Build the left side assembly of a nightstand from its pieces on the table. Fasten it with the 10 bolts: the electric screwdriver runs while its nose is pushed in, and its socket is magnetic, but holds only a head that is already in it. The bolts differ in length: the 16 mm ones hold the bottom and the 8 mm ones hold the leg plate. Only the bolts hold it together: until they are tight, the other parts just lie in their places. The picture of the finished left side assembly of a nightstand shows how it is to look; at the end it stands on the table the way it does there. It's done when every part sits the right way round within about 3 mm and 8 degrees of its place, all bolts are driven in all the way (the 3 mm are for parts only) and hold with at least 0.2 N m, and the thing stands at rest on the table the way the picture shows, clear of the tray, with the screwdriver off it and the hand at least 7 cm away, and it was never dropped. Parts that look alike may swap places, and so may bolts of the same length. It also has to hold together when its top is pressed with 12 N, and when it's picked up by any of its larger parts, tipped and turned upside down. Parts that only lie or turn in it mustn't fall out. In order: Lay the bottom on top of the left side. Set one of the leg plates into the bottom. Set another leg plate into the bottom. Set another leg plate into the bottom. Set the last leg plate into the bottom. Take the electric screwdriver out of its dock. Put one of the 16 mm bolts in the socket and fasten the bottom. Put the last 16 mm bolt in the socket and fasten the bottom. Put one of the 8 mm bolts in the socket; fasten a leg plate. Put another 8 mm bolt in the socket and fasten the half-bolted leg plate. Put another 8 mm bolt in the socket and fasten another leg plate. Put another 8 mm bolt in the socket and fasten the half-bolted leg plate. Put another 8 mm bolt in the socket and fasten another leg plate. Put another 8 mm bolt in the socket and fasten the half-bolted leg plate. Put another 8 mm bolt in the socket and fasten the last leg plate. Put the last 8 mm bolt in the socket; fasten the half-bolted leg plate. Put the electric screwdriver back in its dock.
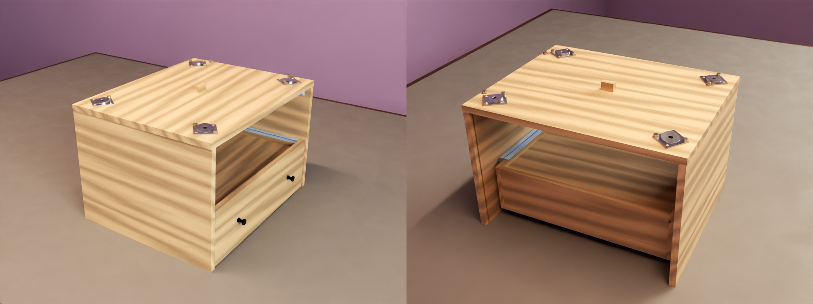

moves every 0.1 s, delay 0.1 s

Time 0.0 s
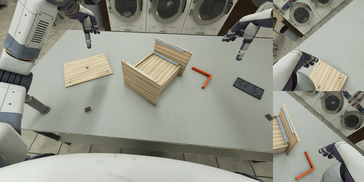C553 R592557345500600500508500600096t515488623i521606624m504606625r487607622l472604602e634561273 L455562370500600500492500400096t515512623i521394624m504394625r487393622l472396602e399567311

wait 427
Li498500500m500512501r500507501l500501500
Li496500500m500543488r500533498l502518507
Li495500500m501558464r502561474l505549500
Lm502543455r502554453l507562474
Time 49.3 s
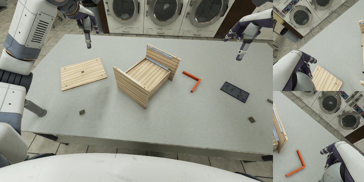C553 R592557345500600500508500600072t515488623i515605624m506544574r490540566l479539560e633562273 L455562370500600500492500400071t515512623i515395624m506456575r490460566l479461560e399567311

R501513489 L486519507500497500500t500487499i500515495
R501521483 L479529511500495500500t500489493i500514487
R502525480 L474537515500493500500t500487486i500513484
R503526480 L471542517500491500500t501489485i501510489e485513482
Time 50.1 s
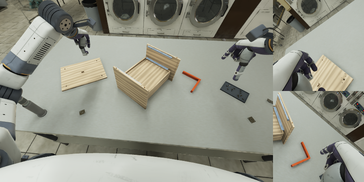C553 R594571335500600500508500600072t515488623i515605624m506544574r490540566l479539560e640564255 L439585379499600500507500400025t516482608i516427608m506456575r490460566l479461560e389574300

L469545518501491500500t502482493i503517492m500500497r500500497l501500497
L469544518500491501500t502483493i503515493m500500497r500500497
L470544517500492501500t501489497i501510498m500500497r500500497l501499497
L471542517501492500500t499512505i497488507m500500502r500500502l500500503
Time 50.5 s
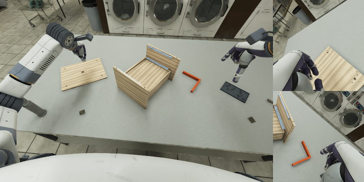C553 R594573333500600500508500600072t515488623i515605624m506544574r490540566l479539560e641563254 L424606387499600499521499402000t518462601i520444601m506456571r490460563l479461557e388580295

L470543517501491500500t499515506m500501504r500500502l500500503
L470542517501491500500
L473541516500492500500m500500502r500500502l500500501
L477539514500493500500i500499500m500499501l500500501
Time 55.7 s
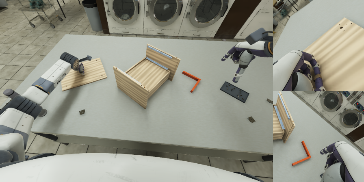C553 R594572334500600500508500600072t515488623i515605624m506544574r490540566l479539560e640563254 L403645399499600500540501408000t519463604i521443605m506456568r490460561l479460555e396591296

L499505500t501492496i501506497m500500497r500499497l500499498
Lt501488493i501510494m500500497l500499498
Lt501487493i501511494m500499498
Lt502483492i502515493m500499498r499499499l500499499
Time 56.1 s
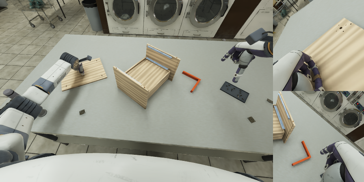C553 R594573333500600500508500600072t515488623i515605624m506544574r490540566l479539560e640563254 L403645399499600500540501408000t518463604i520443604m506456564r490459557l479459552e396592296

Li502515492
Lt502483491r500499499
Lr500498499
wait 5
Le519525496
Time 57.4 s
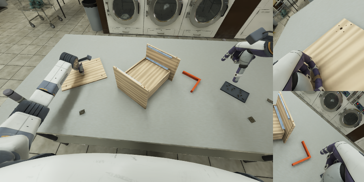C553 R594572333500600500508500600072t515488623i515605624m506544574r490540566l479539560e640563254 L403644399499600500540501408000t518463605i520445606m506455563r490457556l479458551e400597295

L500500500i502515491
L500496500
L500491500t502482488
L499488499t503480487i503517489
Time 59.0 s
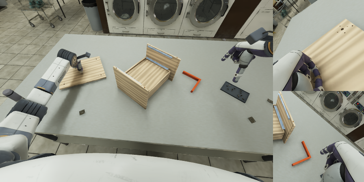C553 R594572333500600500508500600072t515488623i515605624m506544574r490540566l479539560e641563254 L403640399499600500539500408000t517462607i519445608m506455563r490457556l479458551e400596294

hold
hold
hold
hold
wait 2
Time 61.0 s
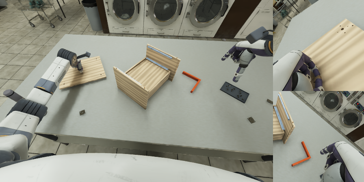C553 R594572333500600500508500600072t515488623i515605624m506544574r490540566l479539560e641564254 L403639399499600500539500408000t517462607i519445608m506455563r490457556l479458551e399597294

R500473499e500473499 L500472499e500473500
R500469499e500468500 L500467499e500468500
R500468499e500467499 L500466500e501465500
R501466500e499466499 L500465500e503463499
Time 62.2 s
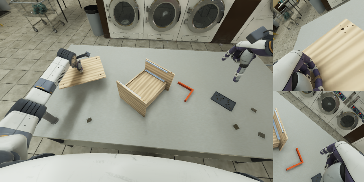C553 R594572333500600500508500600072t515488623i515605624m506544574r490540566l479539560e641562253 L403639399499600500539500408000t517462607i519445608m506455563r490457556l479458551e399595295

hold
hold
hold
hold
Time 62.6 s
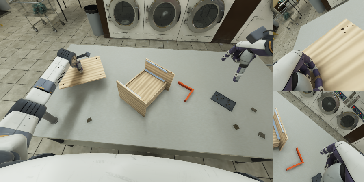C553 R594572333500600500508500600072t515488623i515605624m506544574r490540566l479539560e641562254 L403639399499600500539500408000t517462607i519445608m506455563r490457556l479458551e399595294

hold
hold
Lt504479484
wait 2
L502497499500501500500
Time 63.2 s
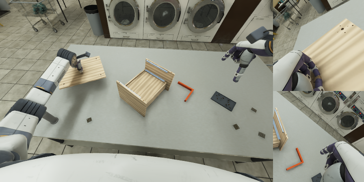C553 R594572333500600500508500600072t515488623i515605624m506544574r490540566l479539560e641562254 L403639399499600500539500408000t517462607i519445608m506455563r490457556l479458551e399595294

L504496499500502500500
L506494498500503500500
L508491498500505500500
L511489497500507500500
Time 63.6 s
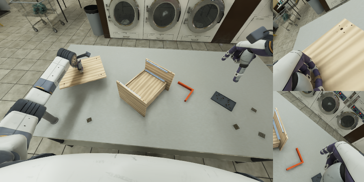C553 R594572333500600500508500600072t515488623i515605624m506544574r490540566l479539560e641562254 L404638398499600500537500407000t517462607i519445608m506455563r490457556l479458551e399595294

L513487497500509500500
L515486496500510500500
L516484496500511500500
L517483496499512500500
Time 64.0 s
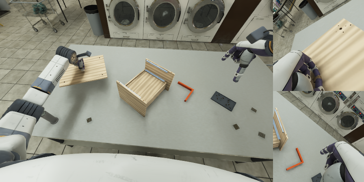C553 R594572333500600500508500600072t515488623i515605624m506544574r490540566l479539560e641562254 L410634397499600500526500403000t517462607i519445608m506455563r490457556l479458551e397594293

L518483496499512500500
L518484496500512499500
L518484495500512499500
L517483496500512500500
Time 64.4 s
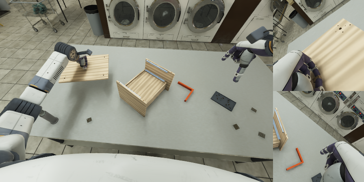C553 R594572333500600500508500600072t515488623i515605624m506544574r490540566l479539560e641562254 L417628396499600499509499400000t518462607i519445608m506455563r490457556l479458551e396593294

L517483496500512500500
L517483496500512500500
L517483495500511500500
L518484495499512500500
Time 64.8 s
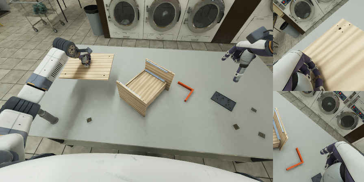C553 R594572333500600500508500600072t515488623i515605624m506544574r490540566l479539560e641562254 L424621394499600499491499400000t518462607i519445608m506455563r490457556l479458551e395591295

L517486495499512500500
L518488496500512500500
L518491496500512500500
L518494496500512499500
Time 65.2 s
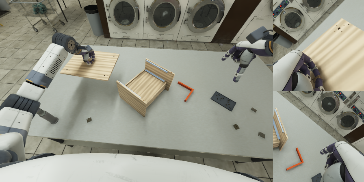C553 R594572333500600500508500600072t515488623i515605624m506544574r490540566l479539560e641562254 L431616392498600499474499403000t518462607i519445608m506455563r490457556l479458551e396590296

L518495495500512500500
L518497495500512500500t503479484
L518497495499512500500
L518498496499511500500
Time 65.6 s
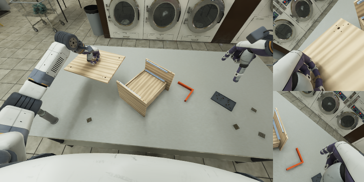C553 R594572333500600500508500600072t515488623i515605624m506544574r490540566l479539560e641562254 L439614391498600499458498409000t518462607i519445608m506455563r490457556l479458551e397589298

L518497496500511500500
L518498496500512499500
L518498496500512499500
L518498495500512500500
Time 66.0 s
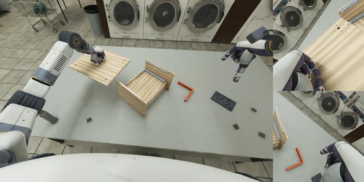C553 R594572333500600500508500600072t515488623i515605624m506544574r490540566l479539560e641562254 L446614389498600499443498418000t518462607i519445608m506455563r490457556l479458551e400589300

L517497495500512500500
L517497495500512500500
L518497496500512500500
L518497496499512500500
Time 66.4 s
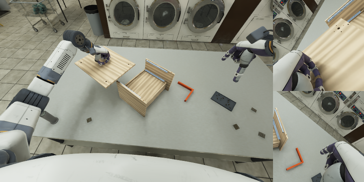C553 R594572333500600500508500600072t515488623i515605624m506544574r490540566l479539560e641562254 L453614387498600499431498427000t518462607i519445608m506455563r490457556l479458551e403589302

L517498495499511500500
L518498495500512500500
L518498495500512500500
L518497495500512500500
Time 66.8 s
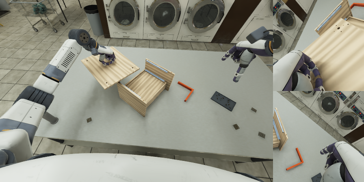C553 R594572333500600500508500600072t515488623i515605624m506544574r490540566l479539560e641562254 L461613385497600499419497442000t518462607i519445608m506455563r490457556l479458551e406589305

L517498495500512500500
L517498496500512500500
L518499496499512500500t502479484
L518498496500511500500
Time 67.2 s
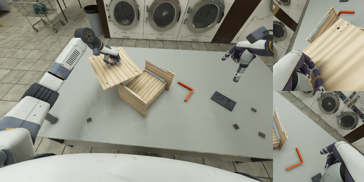C553 R594572333500600500508500600072t515488623i515605624m506544574r490540566l479539560e641562254 L468613384497600499410497457000t518462607i519445608m506455563r490457556l479458551e411588308

L518498496500511500500
L517497495500512500500
L518497495500512500500
L518498495500512500500
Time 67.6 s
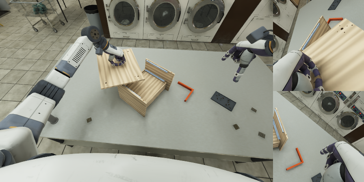C553 R594572333500600500508500600072t515488623i515605624m506544574r490540566l479539560e641562254 L476613382497600499404497473000t517462607i519445608m506455563r490457556l479458551e416588311

L518498495499512500500
L517497496499512500500
L518497496500512500500
L518498496500512500500
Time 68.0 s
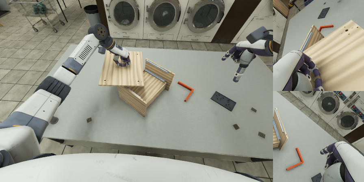C553 R594572333500600500508500600072t515488623i515605624m506544574r490540566l479539560e641562254 L482612381497600499401496488000t516462607i519445608m506455563r490457556l479458551e422586315

L517498495500512500500
L518498495500511500500
L518498495500511500500
L518497496500512500500
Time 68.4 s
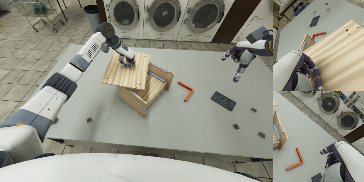C553 R594572333500600500508500600072t515488623i515605624m506544574r490540566l479539560e641562254 L490612379496600499400496508000t516462607i519445608m506455563r490457556l479458551e428584317

L517498496500512500500
L518498495500512500500
L518498495499512500500
L518497495499512500500
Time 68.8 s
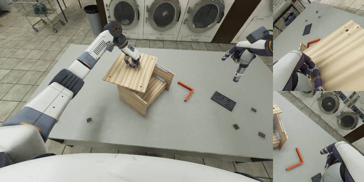C553 R594572333500600500508500600072t515488623i515605624m506544574r490540566l479539560e641562254 L497612377496600500403496522000t516462607i519445608m506455563r490457556l479458551e436582320

L517497496500512500500
L517497496500511500500
L518498495500512500500
L518498495500512500500
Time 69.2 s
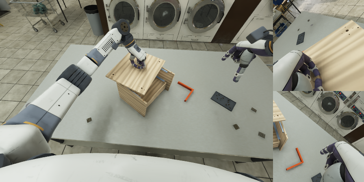C553 R594572333500600500508500600072t515488623i515605624m506544574r490540566l479539560e641562254 L505612375496600500409497541000t516461607i519445608m506455563r490457556l479458551e444578322

L518498495500512500500
L516497496500511500500t504480485
L515498496500510500500
L512501496500508500500
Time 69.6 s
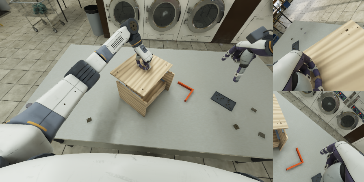C553 R594572333500600500508500600072t515488623i515605624m506544574r490540566l479539560e641562254 L512611374496600500416497554000t516461607i519445608m506455563r490457556l479458551e453574324

L510504497500507500500
L506508498500505500500
L505510499500503500500e507496499
L503512499
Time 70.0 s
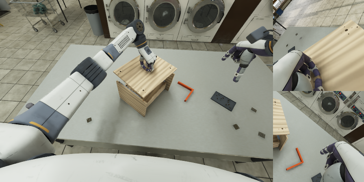C553 R594572333500600500508500600072t515488623i515605624m506544574r490540566l479539560e641562254 L517613372496600500423497564000t517462607i519445608m506455563r490457556l479458551e459572324

L502510500500501500500
L501510499e501500500
L500507500
hold
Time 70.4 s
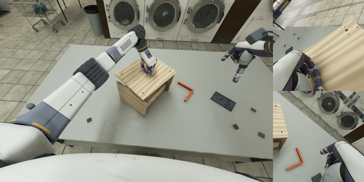C553 R594572333500600500508500600072t515488623i515605624m506544574r490540566l479539560e641563253 L518619372496600500425497566000t517462607i519445608m506455563r490457556l479458551e461572323

hold
hold
hold
hold
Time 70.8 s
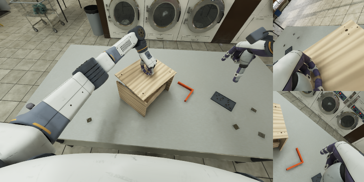C553 R594572333500600500508500600072t515488623i515605624m506544574r490540566l479539560e641563253 L518620372496600500424497565000t517462607i519445608m506455563r490457556l479458551e461572323

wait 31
L500499500
L501501500500499499500
L501502499500498499500
L500504499499497498500
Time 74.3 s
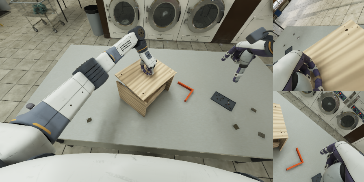C553 R594572333500600500508500600072t515488623i515605624m506544574r490540566l479539560e641563253 L518620372496600500424497565000t517462607i519445608m506455563r490457556l479458551e461572323

L500505499499497498500
L500506499499496498500
L501505499499497498500
L500503500500497498500
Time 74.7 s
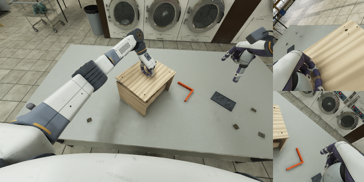C553 R594572333500600500508500600072t515488623i515605624m506544574r490540566l479539560e641563253 L518623372499600499421500562000t517462607i519445608m506455563r490457556l479458551e459575323

L501502500500498499500
hold
hold
Lt504480485
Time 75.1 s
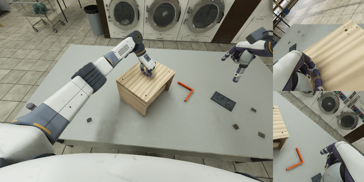C553 R594572333500600500508500600072t515488623i515605624m506544574r490540566l479539560e641563253 L518624372501600498419502559000t517462607i519445608m506455563r490457556l479458551e458576322

hold
hold
hold
hold
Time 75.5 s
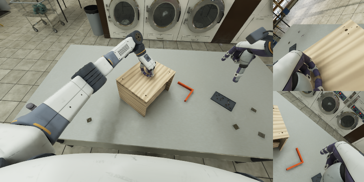C553 R594572333500600500508500600072t515488623i515605624m506544574r490540566l479539560e641563253 L518624372501600498420502559000t517462607i519445608m506455563r490457556l479458551e458576322

hold
hold
Lt505480485
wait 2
L499499499
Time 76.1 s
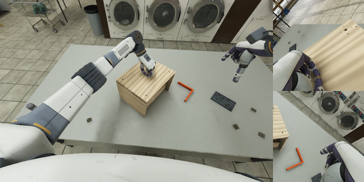C553 R594572333500600500508500600072t515488623i515605624m506544574r490540566l479539560e641563253 L518624372501600498420502559000t517462607i519445608m506455563r490457556l479458551e458576322

hold
L500500499
L500500500
L500501500500501500500
